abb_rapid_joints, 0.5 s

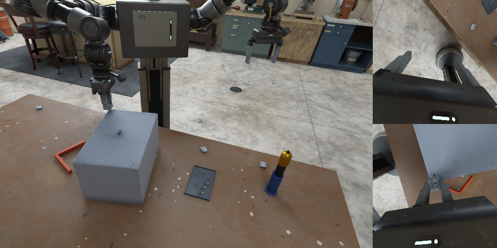R joints 112 30 -117 111 -69 13 -86, 499 -229 214, 0 0 -100, 96 -27 0, 25. L joints -29 142 26 104 -63 39 140, 482 413 382, 0 0 -100, 0 -100 0, 110. Torso joints 732. Base. Camera 1296 -87 678, -79 19 -58, 19 98 5
T_ROB_R: MoveAbsJ [112.2,30.3,-117.1,110.5,-69.1,12.8,-86.1], vmax, fine, tool0;
T_ROB_R: g_MoveTo 25.4;
T_ROB_L: MoveAbsJ [-28.7,142.5,26.3,104.2,-62.7,39.0,139.9], vmax, fine, tool0;
T_ROB_L: g_MoveTo 110.0;
Set_torso [732.2];
Set_base [0.0,0.0,0.0];

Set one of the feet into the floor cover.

T_ROB_R: MoveAbsJ [111.2,28.9,-116.8,109.6,-68.8,12.3,-85.4], vmax, fine, tool0;
T_ROB_R: g_MoveTo 19.4;
